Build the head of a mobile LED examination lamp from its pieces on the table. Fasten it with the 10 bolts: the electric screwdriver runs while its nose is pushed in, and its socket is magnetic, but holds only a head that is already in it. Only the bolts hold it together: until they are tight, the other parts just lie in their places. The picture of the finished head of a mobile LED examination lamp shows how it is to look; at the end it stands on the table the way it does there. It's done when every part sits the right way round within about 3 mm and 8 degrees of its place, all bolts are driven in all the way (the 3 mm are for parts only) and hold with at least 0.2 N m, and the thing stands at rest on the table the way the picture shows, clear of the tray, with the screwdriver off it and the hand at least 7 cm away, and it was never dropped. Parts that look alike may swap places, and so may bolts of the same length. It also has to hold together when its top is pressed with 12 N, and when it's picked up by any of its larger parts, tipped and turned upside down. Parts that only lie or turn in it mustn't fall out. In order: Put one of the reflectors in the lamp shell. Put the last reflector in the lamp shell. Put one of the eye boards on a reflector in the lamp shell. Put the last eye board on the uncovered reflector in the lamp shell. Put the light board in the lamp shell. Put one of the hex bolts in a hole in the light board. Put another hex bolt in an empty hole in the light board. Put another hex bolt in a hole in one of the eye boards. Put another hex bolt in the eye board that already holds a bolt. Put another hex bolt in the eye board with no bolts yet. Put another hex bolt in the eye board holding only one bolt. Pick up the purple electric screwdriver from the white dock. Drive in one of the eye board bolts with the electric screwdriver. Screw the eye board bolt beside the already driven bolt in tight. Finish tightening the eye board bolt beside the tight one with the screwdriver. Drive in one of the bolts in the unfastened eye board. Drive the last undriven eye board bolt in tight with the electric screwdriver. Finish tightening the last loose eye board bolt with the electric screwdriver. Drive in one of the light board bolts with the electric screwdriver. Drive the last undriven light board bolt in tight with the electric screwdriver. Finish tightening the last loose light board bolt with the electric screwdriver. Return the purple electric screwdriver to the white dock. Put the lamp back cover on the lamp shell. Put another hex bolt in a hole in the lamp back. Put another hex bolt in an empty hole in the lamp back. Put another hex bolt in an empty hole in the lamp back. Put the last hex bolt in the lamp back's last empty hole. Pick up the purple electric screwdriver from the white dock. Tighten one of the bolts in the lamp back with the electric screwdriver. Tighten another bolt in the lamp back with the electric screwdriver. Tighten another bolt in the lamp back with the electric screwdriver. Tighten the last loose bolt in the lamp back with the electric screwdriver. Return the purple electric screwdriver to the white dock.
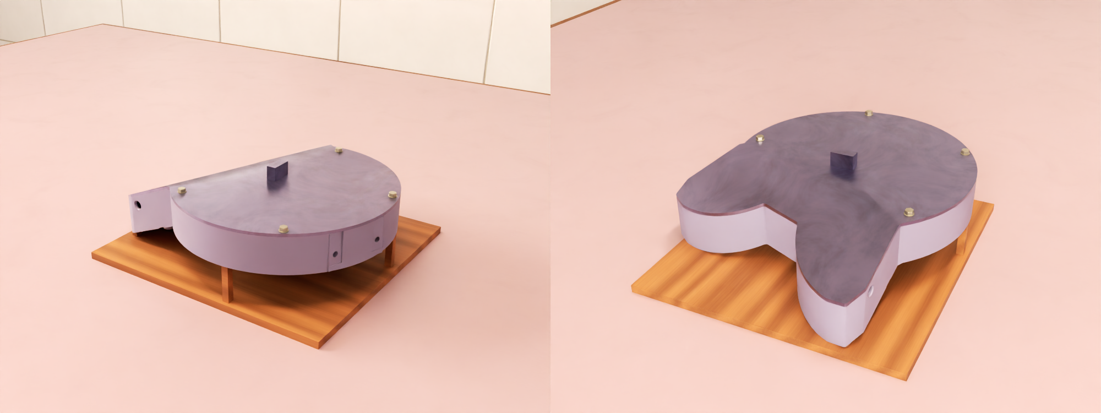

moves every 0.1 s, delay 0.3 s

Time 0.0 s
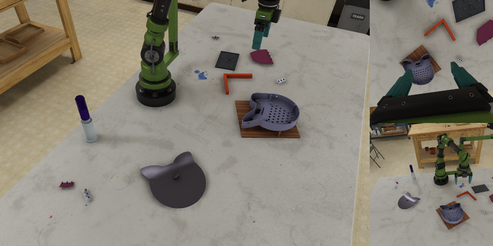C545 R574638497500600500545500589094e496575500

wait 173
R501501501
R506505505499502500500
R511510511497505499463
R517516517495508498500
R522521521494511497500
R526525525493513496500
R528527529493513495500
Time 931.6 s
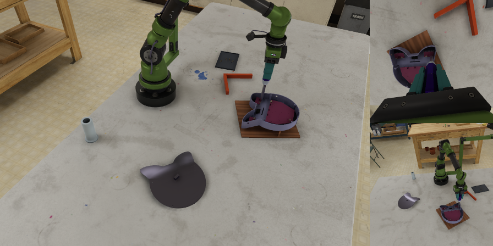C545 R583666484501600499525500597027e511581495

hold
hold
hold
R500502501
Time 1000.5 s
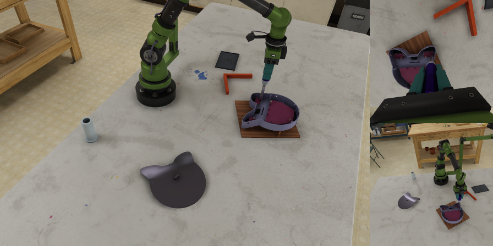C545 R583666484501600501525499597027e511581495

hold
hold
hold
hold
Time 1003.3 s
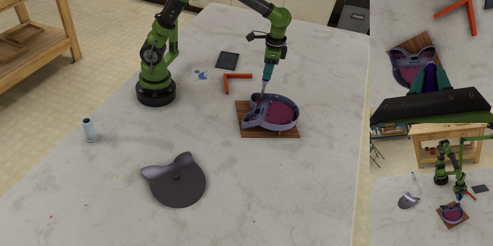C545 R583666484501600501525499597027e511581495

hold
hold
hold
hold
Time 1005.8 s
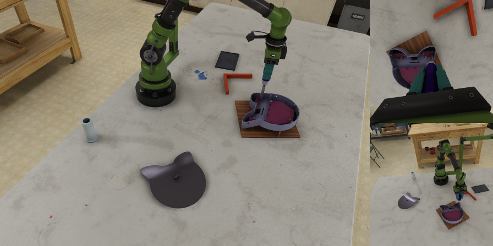C545 R583666484501600501525499597027e511581495

R500504500
R500504500
hold
R500504500
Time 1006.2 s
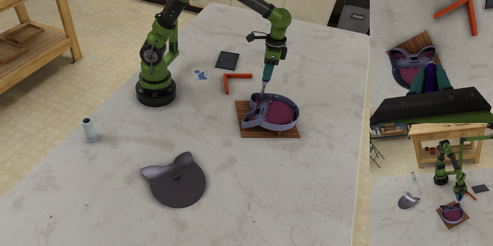C545 R583667484500600501525499597027e511581495

hold
R500505500
hold
R500505500
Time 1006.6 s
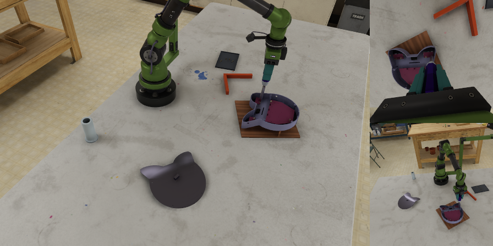C545 R583667484500600501525499597027e512581495

hold
hold
hold
R500505500
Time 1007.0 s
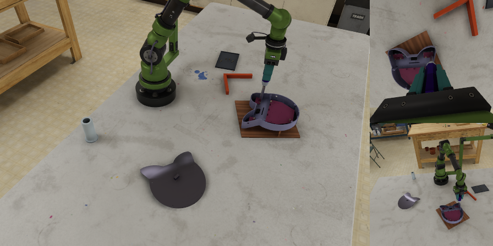C545 R583667484500600501525499597027e512581495

hold
hold
hold
hold
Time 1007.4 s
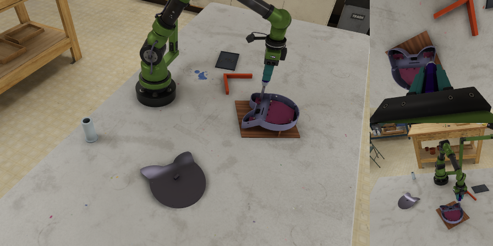C545 R583668484500600501525499597027e512581495

hold
hold
hold
hold
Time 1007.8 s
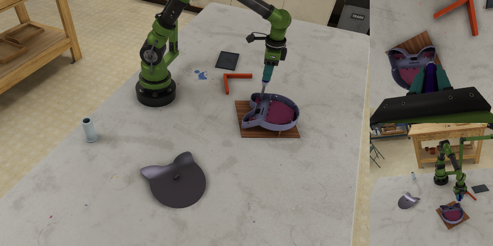C545 R583668484500600501525499597027e512581495

hold
hold
hold
hold
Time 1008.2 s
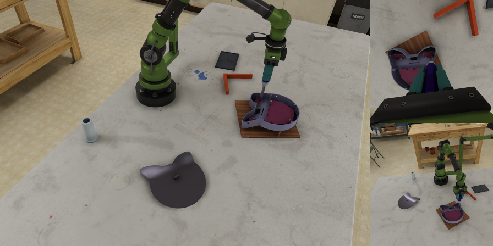C545 R583668484500600501525499597027e512581495

hold
hold
hold
hold
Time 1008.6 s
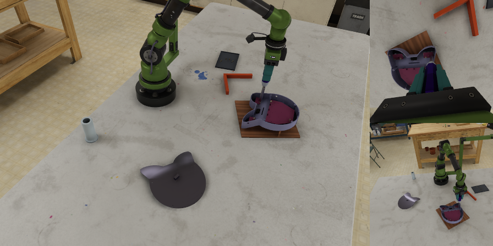C545 R583668484500600501525499597027e512581495

hold
hold
hold
hold
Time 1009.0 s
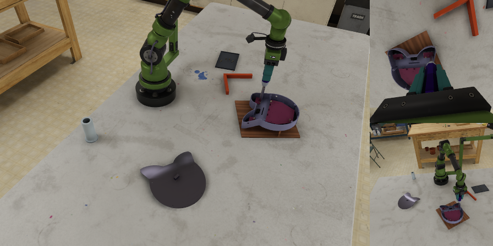C545 R583668484500600501525499597027e512581495

hold
hold
hold
hold
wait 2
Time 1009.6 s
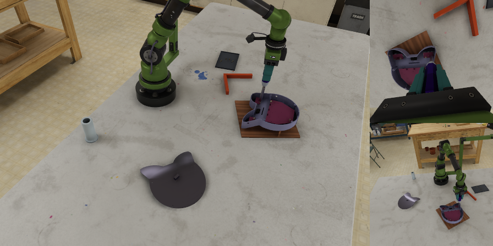C545 R583668484500600501525499597027e512581495

hold
hold
hold
hold
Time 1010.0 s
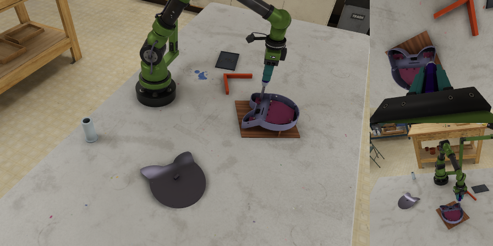C545 R583668484500600501525499597027e512581495

hold
hold
hold
hold
hold
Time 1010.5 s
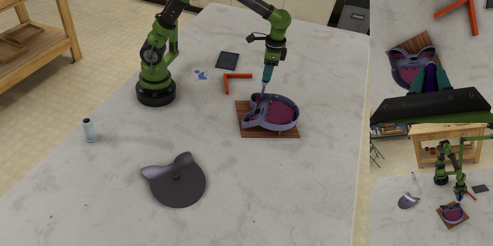C545 R583668484500600501525499597027e512581495

hold
hold
hold
hold
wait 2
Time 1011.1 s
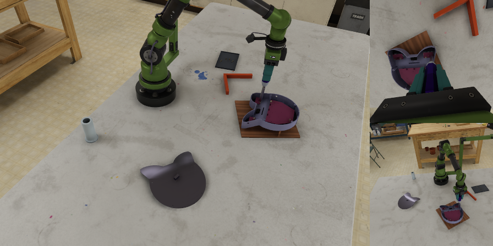C545 R583668484500600501525499597027e512581495

hold
hold
hold
hold
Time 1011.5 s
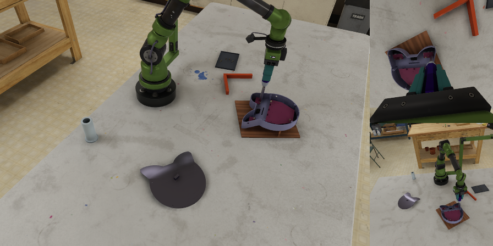C545 R583668484500600501525499597027e512581495

hold
hold
hold
hold
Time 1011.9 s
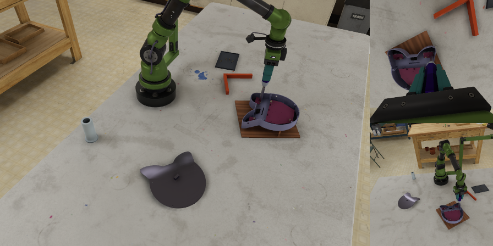C545 R583668484500600501525499597027e512581495

hold
hold
hold
hold
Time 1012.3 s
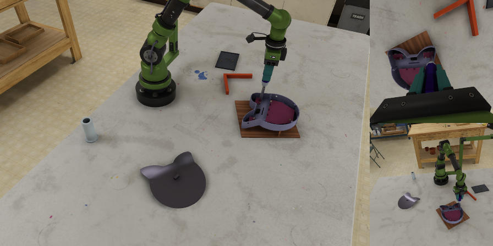C545 R583668484500600501525499597027e512581495

hold
hold
hold
hold
hold
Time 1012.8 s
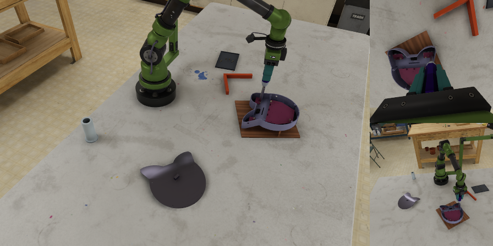C545 R583668484500600501525499597027e512581495

hold
hold
hold
hold
hold
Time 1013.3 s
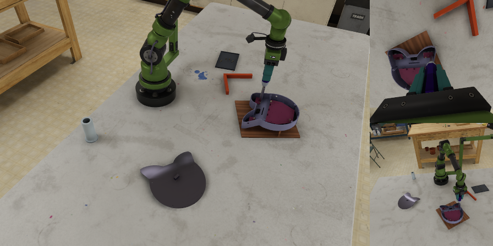C545 R583668484500600501525499597027e512581495

hold
hold
hold
hold
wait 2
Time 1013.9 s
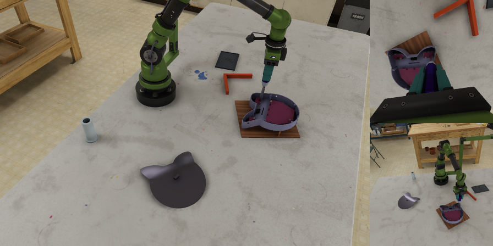C545 R583668484500600501525499597027e512581495

hold
hold
hold
hold
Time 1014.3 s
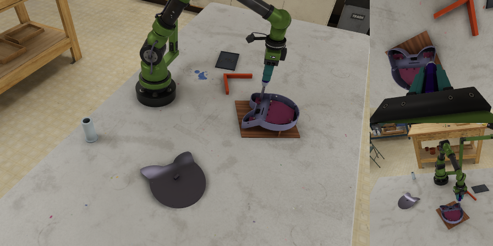C545 R583668484500600501525499597027e512581495

hold
hold
hold
hold
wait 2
